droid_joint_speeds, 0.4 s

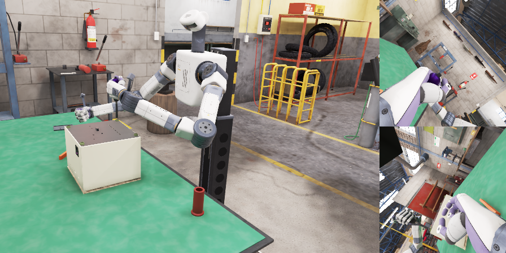R joints 35 23 -25 56 140 -74 0, 598 -124 197, -42 85 32, 90 44 1, 0, tips 18 36 106, 18 58 108, 6 43 74, -10 41 66, -21 39 59. L joints 38 43 -36 106 139 -43 19, 480 48 378, -50 -86 11, -87 48 -12, 0, tips 35 -64 103, 20 -37 69, 5 -36 69, -9 -32 64, -22 -30 62. Torso joints 679. Base. Camera 834 1456 655, -44 -84 -32, -89 45 5

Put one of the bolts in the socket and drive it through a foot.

[0.00, 0.00, 0.00, 0.00, 0.00, 0.00, 0.00, 1.00, 0.000, 0.000, 0.000, 0.000, 0.000, 0.000, 0.000, 0.000, 0.000, 0.000, 0.000, 0.000, 0.000, 0.000, 0.000, 0.00, 0.00, 0.00, 0.01, -0.01, 0.01, 0.00, 1.00, 0.000, 0.000, 0.000, 0.000, 0.000, 0.000, 0.000, 0.000, 0.000, 0.005, 0.000, 0.005, 0.000, 0.000, 0.000, 0.000, 0.000, 0.000, 0.000]
